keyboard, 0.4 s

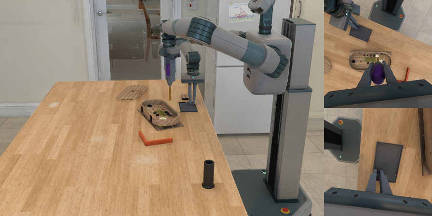R 167 780 2108, 0 100 0, -100 0 -3, 11. L 37 569 1884, 3 100 2, 53 0 -85, 34. Base. Camera 1562, 0 36 93, 100 1 0

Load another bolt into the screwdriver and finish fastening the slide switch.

R> f1 w1 L> x10
